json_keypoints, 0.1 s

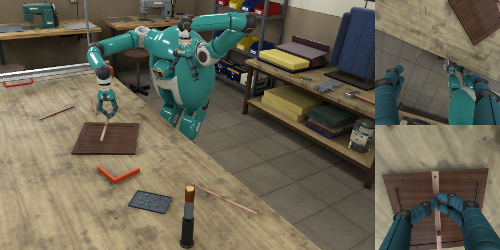R 533 -36 84, -4 3 -100, -65 76 5, 0, tips 0 -7 142, 12 7 144, -12 7 144. L 330 290 339, 0 0 -100, 0 -100 0, 126, tips 0 75 145, 12 -74 147, -12 -74 147. Base. Camera 1582 1236 890, -72 -52 -47, -61 79 5
{"right": {"points": [537.9, -40.2, 204.1, 539.8, -43.6, 83.8, 526.8, -28.4, 84.8], "thumb": [0.0, -7.0, 142.1], "index": [11.5, 6.6, 143.9], "middle": [-11.5, 6.5, 143.8]}, "left": {"points": [330.8, 290.0, 459.3, 330.3, 217.0, 339.3, 330.2, 363.1, 339.3], "thumb": [0.0, 75.1, 145.4], "index": [11.5, -74.1, 146.5], "middle": [-11.5, -74.1, 146.5]}, "base": [0.0, 0.0, 0.000]}

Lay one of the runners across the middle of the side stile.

{"right": {"points": [538.5, -30.2, 186.1, 540.9, -33.3, 65.7, 527.8, -18.2, 66.7], "thumb": [0.0, 6.8, 134.1], "index": [11.5, -3.4, 138.9], "middle": [-11.5, -3.4, 138.9]}, "left": {"points": [330.7, 289.8, 459.5, 330.2, 216.7, 339.5, 330.1, 362.8, 339.5]}, "base": [-0.1, -0.3, 0.000]}
